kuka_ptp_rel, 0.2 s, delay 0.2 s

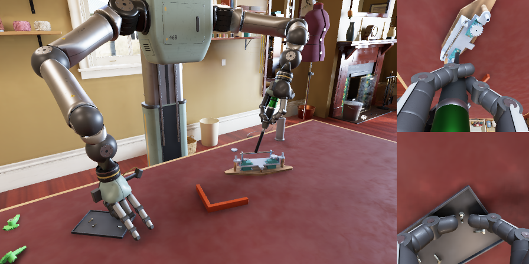R joints 43 58 -67 74 -62 -12 79, 490 -436 764, 4 9 -100, 95 30 7, 11, tips 0 -15 128, 23 103 129, 0 14 130, -23 103 129. L joints 76 53 -87 110 -63 0 -36, 492 148 960, 5 -41 -91, 100 1 5, 22, tips 0 10 145, 23 5 140, 0 -30 149, -23 2 142. Torso joints 819. Base. Camera 1122 -569 1256, -79 50 -35, 54 84 -2

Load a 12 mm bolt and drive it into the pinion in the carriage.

R: PTP_REL {A1 0.02, A2 -0.04, A3 -0.01, A4 -0.07, A5 -0.02, A6 0.01, A7 -0.03}
R: GRIP(1.0)
R: SET_thumb({thumb_x 0.0, thumb_y 5.4, thumb_z -2.8})
R: SET_index({index_x 0.0, index_y -4.3, index_z 4.3})
R: SET_middle({middle_x 0.0, middle_y -8.0, middle_z -4.5})
R: SET_ring({ring_x 0.0, ring_y -5.5, ring_z 5.4})
L: PTP_REL {A1 0.00, A2 -0.03, A3 0.00, A4 -0.06, A5 -0.01, A6 0.02, A7 -0.02}
L: GRIP(7.2)
